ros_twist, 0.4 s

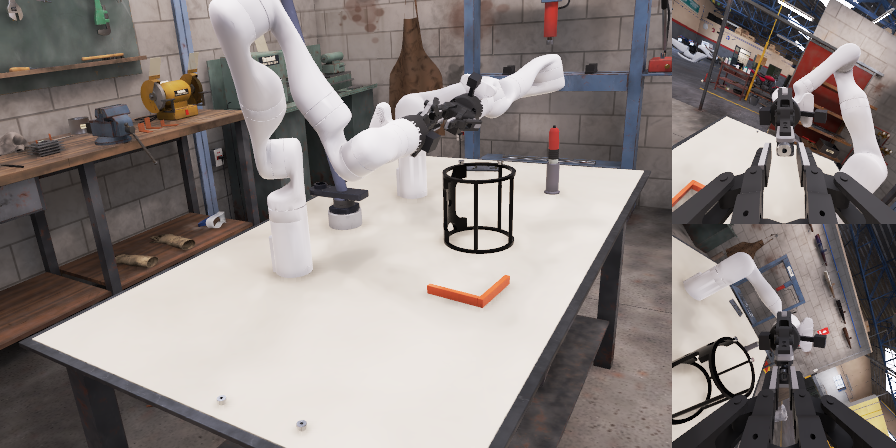R 375 -177 348, 0 100 0, 42 0 91, 10. L 376 -123 348, 0 -100 0, -91 0 42, 28. Camera 917 -1345 588, -54 77 -34, 83 55 -8

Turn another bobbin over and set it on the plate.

right_twist: {linear: {x: 0.000, y: 0.000, z: 0.000}, angular: {x: 0.00, y: 0.00, z: 0.00}}
right_gripper: {position: 0.000}
left_twist: {linear: {x: 0.000, y: -0.007, z: 0.000}, angular: {x: 0.00, y: 0.00, z: 0.00}}
left_gripper: {position: 0.008}
